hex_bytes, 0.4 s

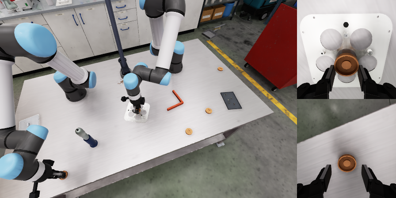R -494 767 79, 0 100 -1, -100 0 4, 55. L -98 785 479, 5 100 -1, 19 0 98, 42. Camera 829, -3 81 58, 100 4 0

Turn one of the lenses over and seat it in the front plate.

8008008008008008005A08257FE89E8027D8800A4D
